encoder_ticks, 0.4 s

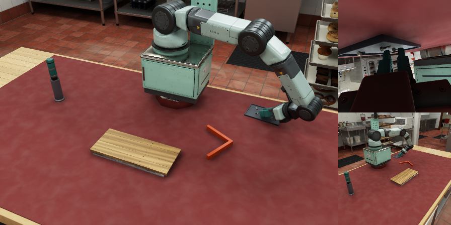R joints -75 84 12 60 8 88 20, 0 401 23, -44 -70 -57, 85 -53 0, 14. Camera 1157 458 811, -74 -32 -59, -39 92 -1
1196,3002,2183,2725,2136,3054,2277,14

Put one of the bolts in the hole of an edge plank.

1196,3007,2183,2720,2136,3054,2276,14
